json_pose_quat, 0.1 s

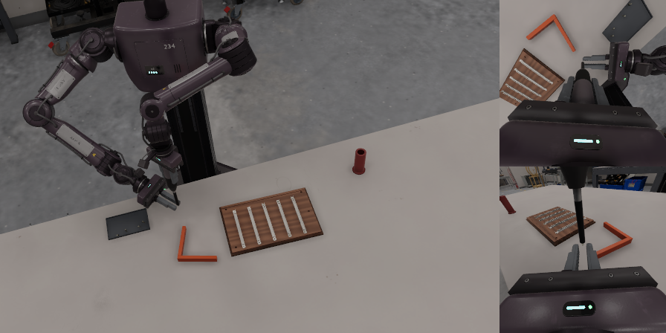R 473 -2 841, 48 83 -28, 87 -50 0, 14. L 481 10 997, 1 0 -100, -64 -77 0, 32. Base. Camera 1642 324 2324, -66 -3 -75, 3 100 -7
{"right": {"position": [0.473, -0.002, 0.841], "rotation": [0.300, -0.693, -0.399, -0.520], "gripper": 0.014}, "left": {"position": [0.481, 0.010, 0.997], "rotation": [0.000, 0.940, -0.342, 0.004], "gripper": 0.032}, "base": [0.000, 0.000, 0.000]}

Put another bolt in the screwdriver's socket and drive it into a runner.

{"right": {"position": [0.468, -0.011, 0.844]}, "left": {"position": [0.481, 0.010, 1.001], "gripper": 0.000}}
